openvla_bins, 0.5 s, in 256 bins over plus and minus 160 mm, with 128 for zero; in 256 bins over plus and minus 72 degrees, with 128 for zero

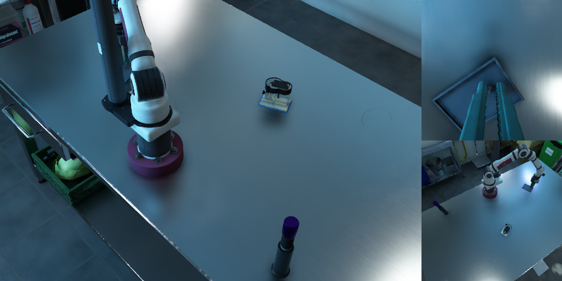R -320 -293 1750, -1 68 73, 88 -34 33, 11. Camera 1102, 1 -69 -73

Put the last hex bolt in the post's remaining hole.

126 134 134 128 128 128 35
